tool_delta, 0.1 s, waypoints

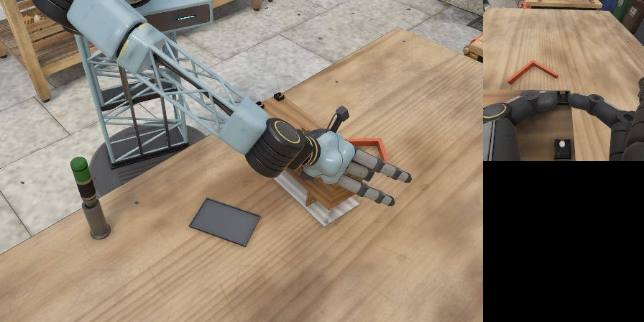R 258 703 718, 73 52 45, 54 -3 -84, 16, tips 0 -21 158, 30 116 164, 0 18 160, -30 116 164. Base. Camera 1638, 0 71 71, 100 0 0

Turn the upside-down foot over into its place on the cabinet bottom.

R499500501500500500498t500500500i500500500m500499499r500500500 B500500500
